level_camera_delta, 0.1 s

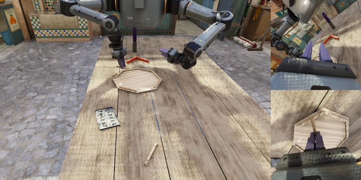R -82 509 1094, 20 98 -1, 63 -12 76, 8. L 182 411 1113, -60 0 80, 45 82 35, 27. Base. Camera 595, 0 54 84, 100 -1 0

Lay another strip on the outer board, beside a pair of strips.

R489511476502517506492 L500500500500500500500 B500500500
